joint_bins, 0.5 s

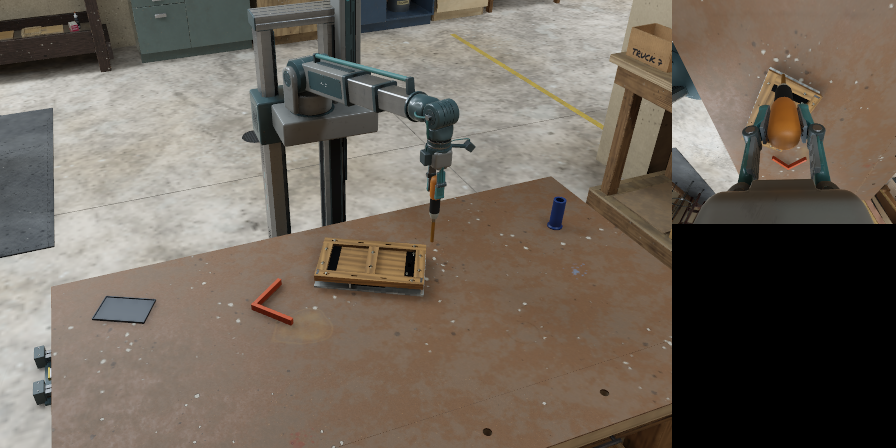R joints -13 100 131 131 0 -100 101, 745 156 263, 0 0 -100, 100 4 0, 34. Torso joints 640. Base. Camera 2134 -567 1209, -79 25 -56, 31 95 -2

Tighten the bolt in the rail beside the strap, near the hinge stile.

134 122 126 126 128 135 122 0 128 128 128 128
